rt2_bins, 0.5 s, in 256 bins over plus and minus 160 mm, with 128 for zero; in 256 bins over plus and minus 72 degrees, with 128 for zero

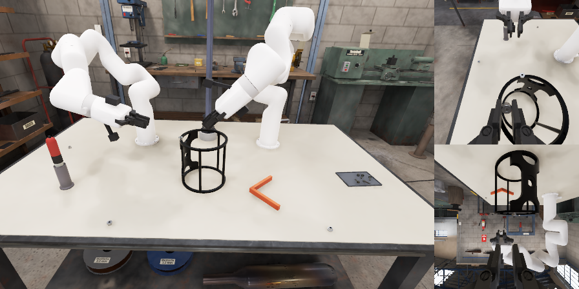R 433 -216 267, 1 96 -29, -100 1 0, 18. L 459 23 287, 0 -71 -71, -100 0 0, 15. Camera 1145 40 559, -89 1 -46, 0 100 3

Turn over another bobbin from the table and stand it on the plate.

0 109 41 103 101 128 128 203 140 111 114 182 128 128 255
